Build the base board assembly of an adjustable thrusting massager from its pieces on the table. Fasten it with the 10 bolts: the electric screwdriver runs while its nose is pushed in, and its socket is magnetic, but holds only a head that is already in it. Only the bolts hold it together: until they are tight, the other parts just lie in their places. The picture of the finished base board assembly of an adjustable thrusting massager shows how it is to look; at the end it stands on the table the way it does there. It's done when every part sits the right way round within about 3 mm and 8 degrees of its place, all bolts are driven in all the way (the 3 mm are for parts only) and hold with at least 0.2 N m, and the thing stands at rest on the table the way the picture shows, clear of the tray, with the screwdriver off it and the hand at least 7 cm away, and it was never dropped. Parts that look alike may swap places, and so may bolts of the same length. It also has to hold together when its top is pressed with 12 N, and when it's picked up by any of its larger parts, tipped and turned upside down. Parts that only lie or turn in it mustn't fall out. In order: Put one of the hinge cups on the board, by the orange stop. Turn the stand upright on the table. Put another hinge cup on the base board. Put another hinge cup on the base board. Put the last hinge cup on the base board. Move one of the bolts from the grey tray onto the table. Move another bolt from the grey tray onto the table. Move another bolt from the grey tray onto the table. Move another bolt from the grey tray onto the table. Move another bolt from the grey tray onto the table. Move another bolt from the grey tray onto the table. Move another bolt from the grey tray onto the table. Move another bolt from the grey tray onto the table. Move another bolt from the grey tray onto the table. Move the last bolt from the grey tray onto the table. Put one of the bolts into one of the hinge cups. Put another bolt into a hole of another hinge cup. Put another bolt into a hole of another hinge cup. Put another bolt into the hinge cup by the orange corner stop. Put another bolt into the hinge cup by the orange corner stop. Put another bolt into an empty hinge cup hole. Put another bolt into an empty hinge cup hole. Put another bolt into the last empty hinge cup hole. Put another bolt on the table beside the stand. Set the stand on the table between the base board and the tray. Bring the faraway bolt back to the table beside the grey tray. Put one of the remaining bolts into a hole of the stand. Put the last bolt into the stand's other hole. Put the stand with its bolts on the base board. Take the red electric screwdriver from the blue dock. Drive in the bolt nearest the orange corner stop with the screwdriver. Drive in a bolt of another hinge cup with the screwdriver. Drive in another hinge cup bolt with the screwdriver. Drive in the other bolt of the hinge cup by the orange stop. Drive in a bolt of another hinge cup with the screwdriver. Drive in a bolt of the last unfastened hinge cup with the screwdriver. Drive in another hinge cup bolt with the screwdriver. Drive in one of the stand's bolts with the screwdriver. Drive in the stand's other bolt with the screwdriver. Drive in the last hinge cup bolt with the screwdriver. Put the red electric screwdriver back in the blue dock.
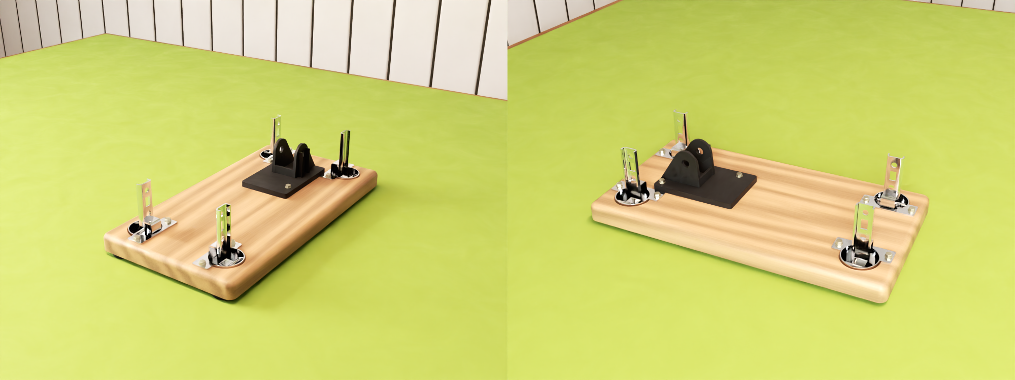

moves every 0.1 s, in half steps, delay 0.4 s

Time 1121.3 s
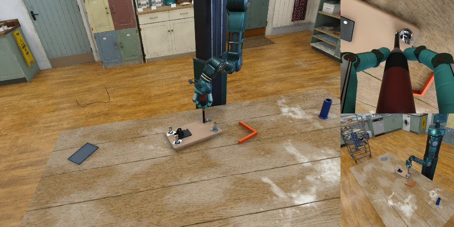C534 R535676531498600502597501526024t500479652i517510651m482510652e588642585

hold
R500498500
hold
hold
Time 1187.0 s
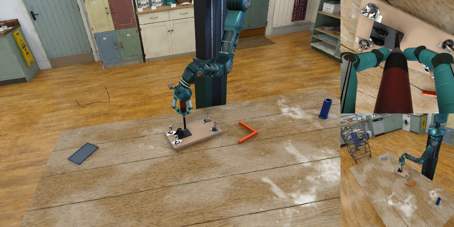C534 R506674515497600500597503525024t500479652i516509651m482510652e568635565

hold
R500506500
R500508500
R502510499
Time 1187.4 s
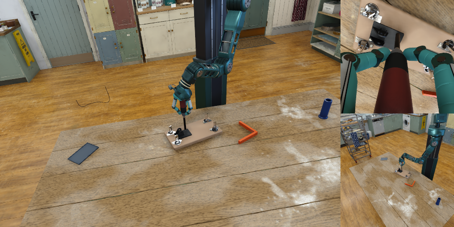C534 R506674515497600500597502525024t500479652i516509651m482510652e568635565

hold
R500510500
R500510500
R500510500
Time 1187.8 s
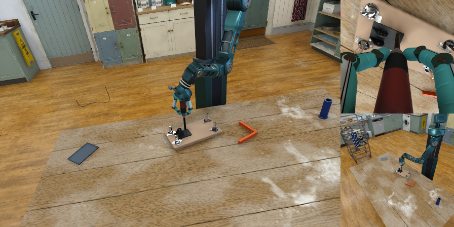C534 R506675515497600500597502525024t500479652i516509651m482510652e568635566

R500510500
R500510500
R500510500
R500512500
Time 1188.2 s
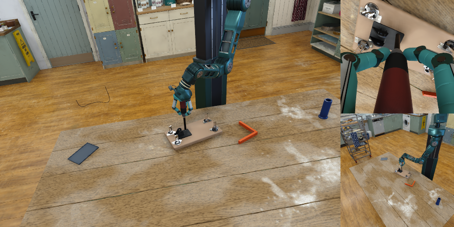C534 R506675515497600500597502525024t500479652i516509651m482510652e568636566

hold
hold
hold
R500512500
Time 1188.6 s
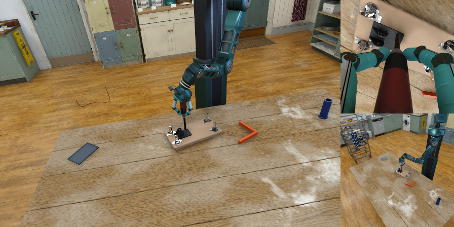C534 R506676515497600500597503525024t500479652i516509651m482510652e568636566

hold
hold
R500512500
hold
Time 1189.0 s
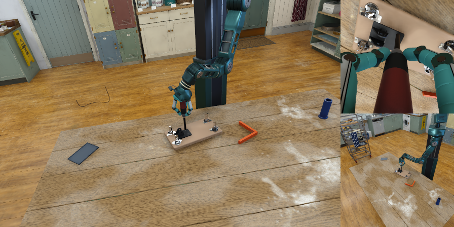C534 R506676515497600500597502525024t500479652i516509651m482510652e568636566

R502512499
hold
R501514502
hold
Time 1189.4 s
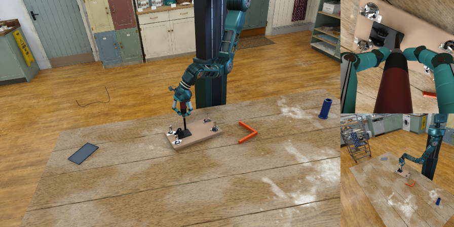C534 R506676515497600500597502525024t500479652i516509651m482510652e568636566

hold
R500512500
hold
R500514500
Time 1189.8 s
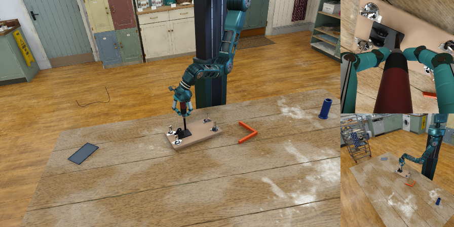C534 R506676515497600500597503525024t500479652i516509651m482510652e568636566

hold
hold
hold
hold
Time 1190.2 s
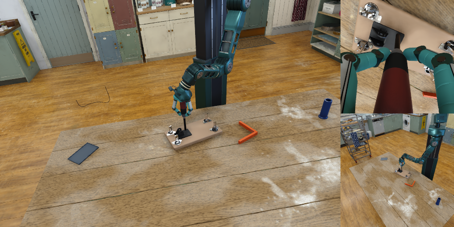C534 R506676515497600500597503525024t500479652i516509651m482510652e568636566

hold
hold
hold
hold
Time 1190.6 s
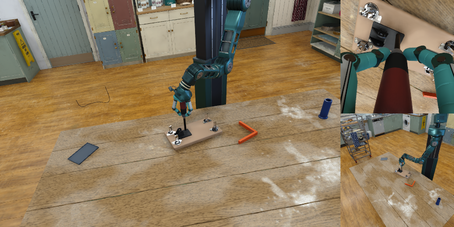C534 R506677515497600500597502525024t500479652i516509651m482510652e568636566

hold
hold
hold
R500512500
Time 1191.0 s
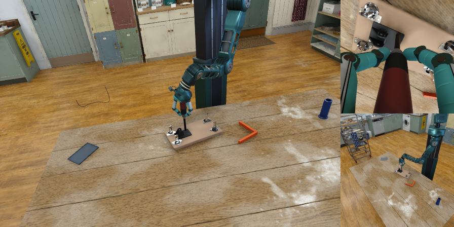C534 R506677515497600500597502525024t500479652i516509651m482510652e568636566

hold
hold
hold
R500508500
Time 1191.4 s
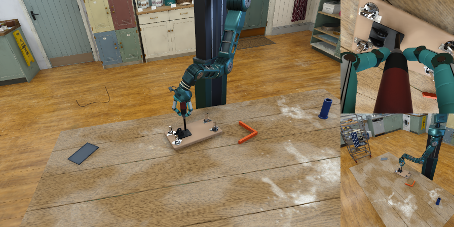C534 R506677515497600500597503525024t500479652i516509651m482510652e568636566

R500502500
R500498500
R500498500
R500496500
R500496500
R500494500
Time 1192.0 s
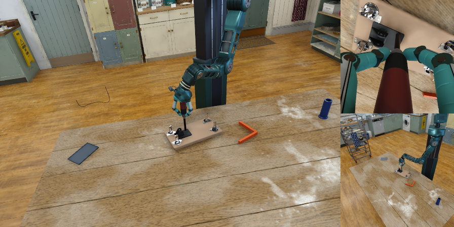C534 R506676515497600500597502525024t500479652i516509651m482510652e568636566

R500490500
R500486500
R500484500
R501488502
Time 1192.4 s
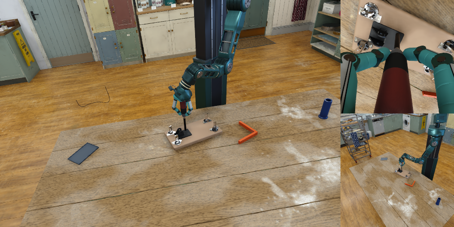C534 R506676515498600500597502525024t500479652i516509651m482510652e568636566

hold
hold
hold
hold
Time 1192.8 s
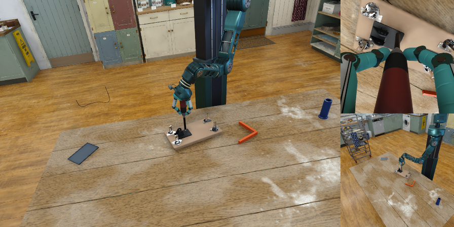C534 R506674515497600500597502525024t500479652i516509651m482510652e568635565

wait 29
R501494498
R503488495498502499500
R505478488492508494500
R509472481486514490500
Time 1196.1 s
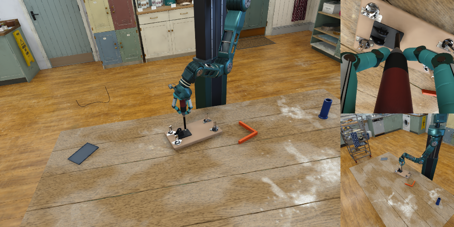C534 R506673515497600500597502525024t500479652i516509651m482510652e568635565

R509472468479524486500
R511476455471534480500
R511478447467540474500
R510480443464546471500
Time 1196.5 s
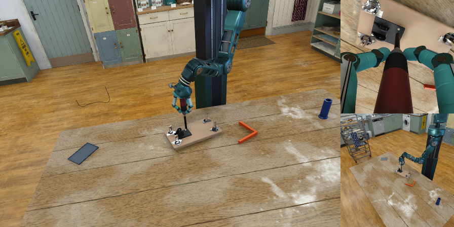C534 R507670513500600496598500521024t500479652i516509651m482510652e567635564

R505480442464550469500
R499478442465552469500
R494474445467554468500
R487472450467554468500
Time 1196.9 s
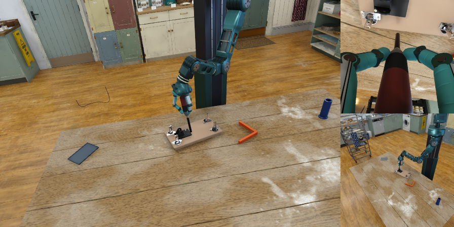C534 R510665502512595472599486496024t500479652i516509651m482510652e563632561

R482470455469554468500
R477470459473556466500
R473472464475556466500
R470474469477556465500
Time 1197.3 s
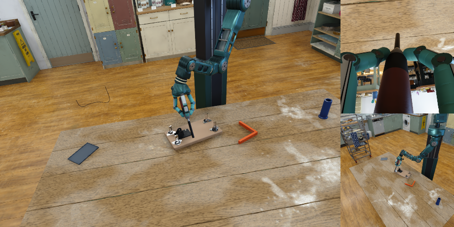C534 R509660488517580443584458466024t500479652i516509651m482510652e559630559

R467476474479556465500
R463480480481558464500
R460482485483558463500
R461486489485558463500
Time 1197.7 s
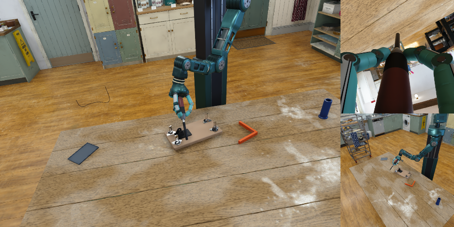C534 R504654479506563423552432448024t500479652i516509651m482510652e555627557

R461490495488558462500
R461494503491558463500
R463498509493558462500
R468506512494558460500
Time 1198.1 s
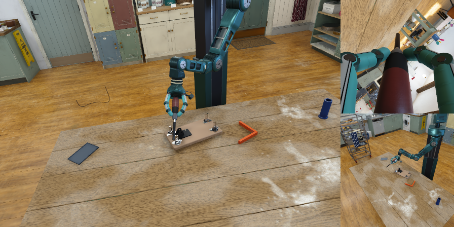C534 R495649474487552416506416447024t500479652i516509651m482510652e552624555

R471508515496558459500
R475510520498558459500
R480512525500556460500
R485518527502556460500
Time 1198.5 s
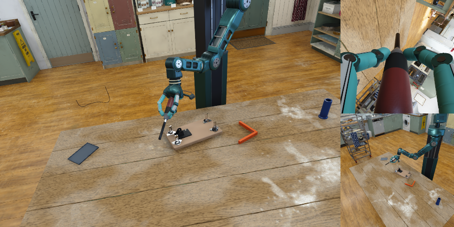C534 R486649475466554423461417460024t500479652i516509651m482510652e548621554

R490518530504556457500
R497518530506556456500
R507518531508554456500
R514516531510552457500
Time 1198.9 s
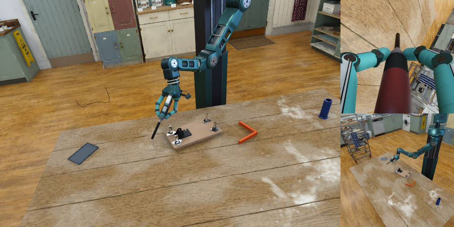C534 R481653480454566440425435486023t500479652i516509651m482510652e545618552

R521514533512552457500
R524510532513552454500
R528508531514548456500
R530508529513544460500
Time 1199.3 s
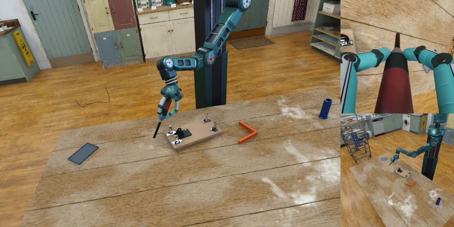C534 R481658487458583463409463519023t500479652i516509651m482510652e541614552

R530510524513536467500
R527510519512530471500
R522512512510524476500
R517518509509518481500
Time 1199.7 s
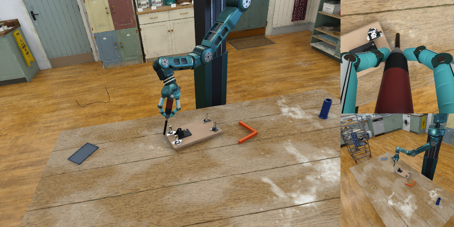C534 R487661494478596484415489551023t500479652i516509651m482510652e538611551

R512516507507512488500
R507508504502508493500
R505502503
hold
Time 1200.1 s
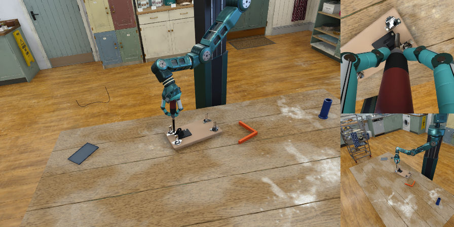C534 R493664498497600496426501568023t500479652i516509651m482510652e536609551

hold
R500498500
hold
hold
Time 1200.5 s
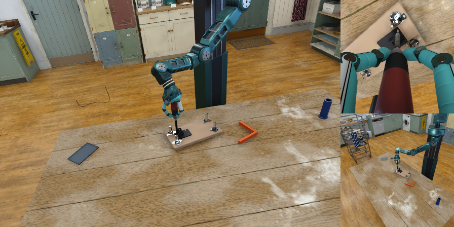C534 R494666499501600498430503571023t500479652i516509651m482510652e535608551

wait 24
R500502500
R499512498
R499520496
R499524496
R499522496
